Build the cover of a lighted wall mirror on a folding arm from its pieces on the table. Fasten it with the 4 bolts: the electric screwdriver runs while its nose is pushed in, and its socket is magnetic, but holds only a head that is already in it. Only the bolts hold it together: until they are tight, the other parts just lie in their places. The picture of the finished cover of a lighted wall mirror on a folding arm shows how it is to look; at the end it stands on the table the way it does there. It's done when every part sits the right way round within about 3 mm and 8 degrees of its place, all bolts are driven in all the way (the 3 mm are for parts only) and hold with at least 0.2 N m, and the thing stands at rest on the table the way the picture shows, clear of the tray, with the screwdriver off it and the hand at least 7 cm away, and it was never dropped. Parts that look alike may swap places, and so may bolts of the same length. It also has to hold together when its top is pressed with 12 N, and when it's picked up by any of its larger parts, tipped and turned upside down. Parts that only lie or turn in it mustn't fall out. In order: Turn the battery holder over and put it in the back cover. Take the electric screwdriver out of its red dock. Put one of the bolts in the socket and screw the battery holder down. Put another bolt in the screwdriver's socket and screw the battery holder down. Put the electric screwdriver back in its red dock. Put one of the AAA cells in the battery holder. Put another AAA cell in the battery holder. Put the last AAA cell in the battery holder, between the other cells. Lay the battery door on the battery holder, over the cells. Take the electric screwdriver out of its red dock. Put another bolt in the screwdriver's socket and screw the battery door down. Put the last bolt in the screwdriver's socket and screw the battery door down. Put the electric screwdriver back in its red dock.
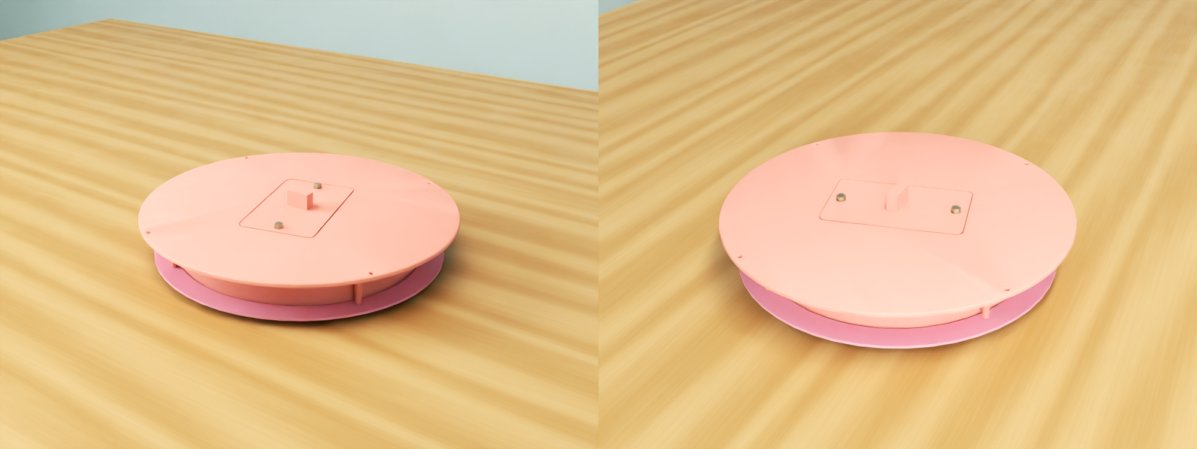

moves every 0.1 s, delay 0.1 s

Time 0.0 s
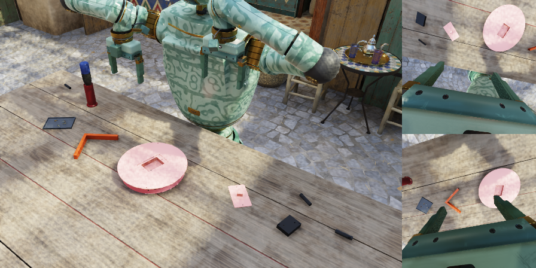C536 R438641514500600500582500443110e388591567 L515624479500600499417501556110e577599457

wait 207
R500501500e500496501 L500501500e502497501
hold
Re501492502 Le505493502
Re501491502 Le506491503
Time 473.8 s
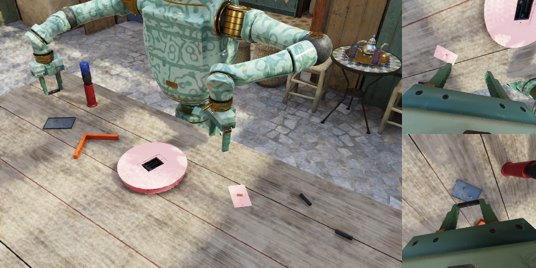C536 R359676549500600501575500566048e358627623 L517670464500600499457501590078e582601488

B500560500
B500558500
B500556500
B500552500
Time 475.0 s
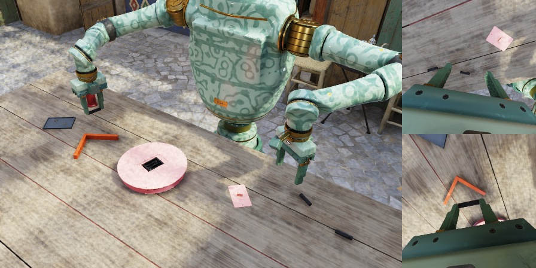C536 R405676517500600501575500566048e406627589 L563670431500600499457501590078e629601454

hold
hold
hold
hold
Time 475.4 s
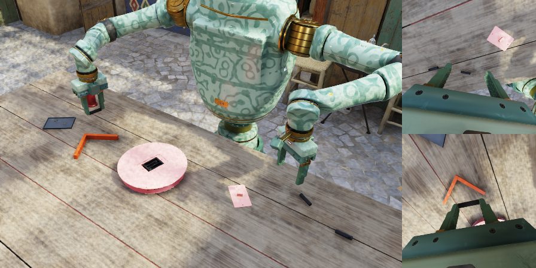C536 R406676517500600501575500566048e407627589 L563670431500600499457501590078e631601453

hold
hold
hold
hold
hold
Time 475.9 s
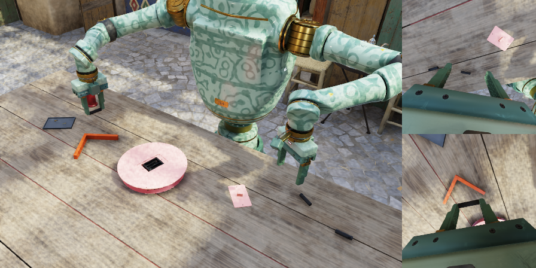C536 R406676517500600501575500566048e407627589 L563670431500600499457501590078e630601453

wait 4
R502500499
R507502496
R515504490
R525507482
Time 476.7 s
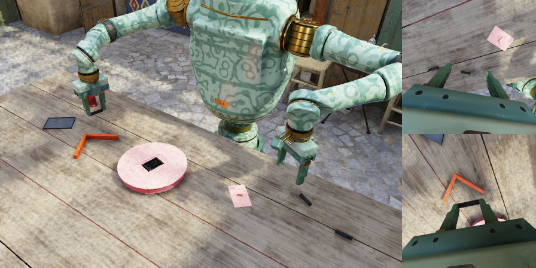C536 R409677514500600501575500566048e407628587 L563670431500600499457501590078e630601453

R532510476
R537512472
R540512470
R541512470499499500500
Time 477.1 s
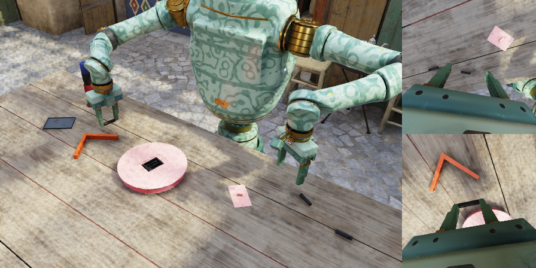C536 R424682503500600501575500566048e410633574 L563670431501600499457501590078e630601453

R541511470
R541511470e516515463
R540512470
R541513471
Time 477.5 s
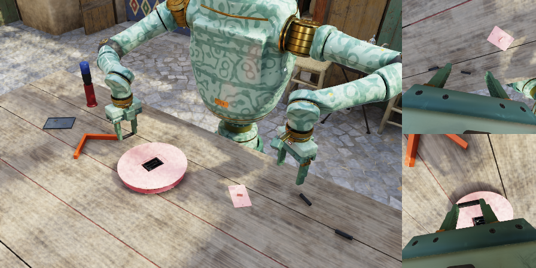C536 R440686491500600501575500566048e414637562 L563670431501600499457501590078e630601453

R539512472
R536514474
R528516479
R516517489
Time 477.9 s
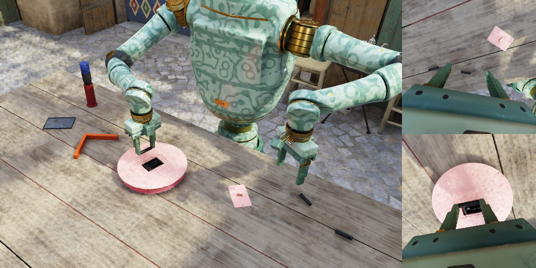C536 R456693480499600501575500566048e424642547 L563670431500600499457501590078e630602453

R505514497
hold
R499501501
R500500501500499500500
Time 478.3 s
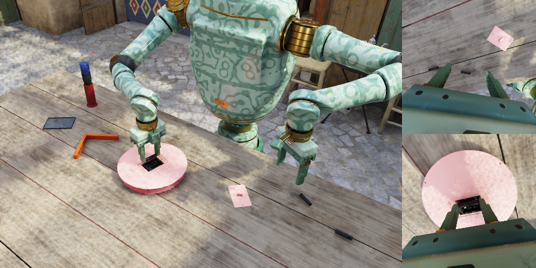C536 R458697478500600500575500566048e428645544 L563670431500600499457501590078e630602453

hold
hold
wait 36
R500500500499500501500
R500502500497500503500
